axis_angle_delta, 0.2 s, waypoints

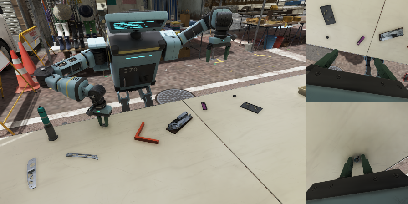R 403 -298 776, 0 0 -100, -51 -86 0, 25. L 443 395 1089, 0 0 -100, 0 -100 0, 110. Base. Camera 1262 -266 1413, -81 26 -52, 32 95 -3

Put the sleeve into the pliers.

right position: 0.0 0.0 0.0; gripper: 0.3
